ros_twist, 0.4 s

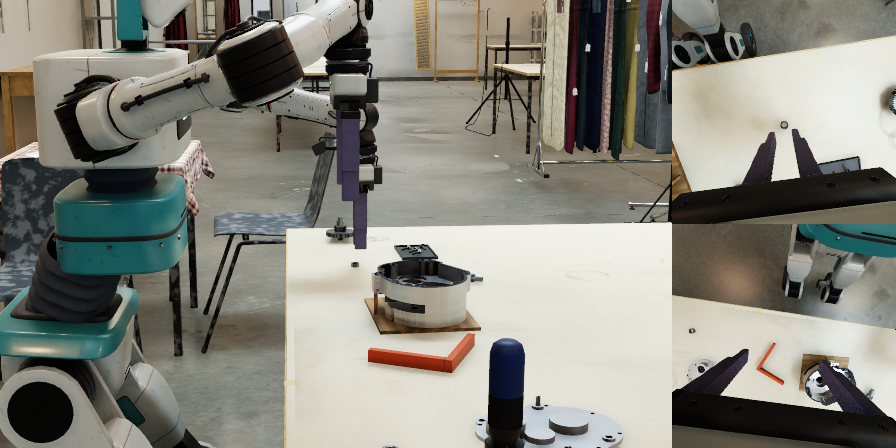R 401 -158 268, 0 0 -100, 0 100 0, 128. L 458 375 55, 0 0 -100, 0 100 0, 29. Base. Camera 318 -1601 519, 4 98 -21, 100 -5 -1

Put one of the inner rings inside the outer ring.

right_twist: {linear: {x: 0.000, y: 0.000, z: 0.000}, angular: {x: 0.00, y: 0.00, z: 0.00}}
right_gripper: {position: 0.128}
left_twist: {linear: {x: -0.003, y: 0.001, z: -0.004}, angular: {x: 0.00, y: 0.00, z: 0.00}}
left_gripper: {position: 0.029}
cmd_vel: {linear: {x: 0.000, y: 0.000}, angular: {z: 0.000}}
